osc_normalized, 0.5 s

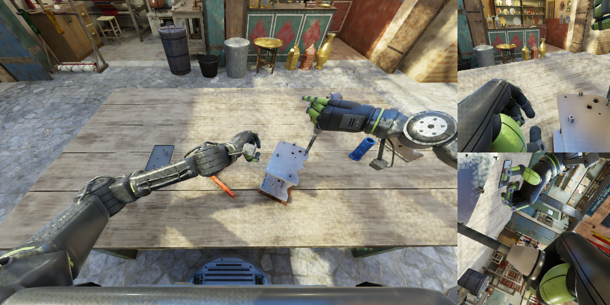R 497 -247 299, 95 17 -27, -18 98 0, 0, tips 15 41 123, 21 47 124, 4 45 122, -12 47 122, -27 89 109. L 457 -106 161, 12 -67 -74, -96 12 -27, 5, tips 18 -32 106, 18 -61 108, 6 -43 74, -10 -40 66, -21 -39 59. Base. Head 0 50. Camera 98 -2 583, 64 0 -77, 0 -100 0

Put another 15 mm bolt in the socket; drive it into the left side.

[-0.002, 0.001, 0.042, 0.000, 0.000, 0.000, 1.00, 0.000, 0.000, 0.000, 0.000, 0.000, 0.000, 0.000, 0.000, 0.000, 0.000, 0.000, 0.000, 0.000, 0.000, 0.000, 0.000, 0.000, 0.045, 0.000, 0.000, 0.000, 0.90, 0.000, 0.000, 0.000, 0.000, 0.000, 0.000, 0.000, 0.000, 0.000, 0.000, 0.000, 0.000, 0.000, 0.000, 0.000, 0.000, 0.000, 0.000, 0.000, 0.000]
